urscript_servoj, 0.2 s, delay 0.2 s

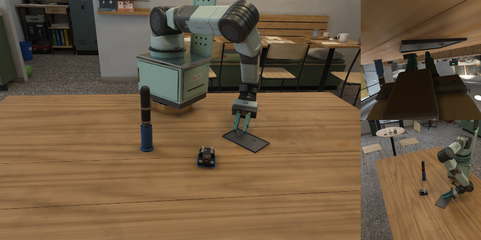R joints -76 80 38 115 -111 96 -3, 46 378 35, 79 28 -54, -33 94 0, 24. Camera 868 742 508, -70 -55 -45, -63 77 3
servoj([-1.3246, 1.3957, 0.6583, 2.0126, -1.9318, 1.6726, -0.0548])
rq_move(190)

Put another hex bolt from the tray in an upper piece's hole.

servoj([-1.3249, 1.4004, 0.6553, 2.0097, -1.9365, 1.6681, -0.0549])
rq_move(217)
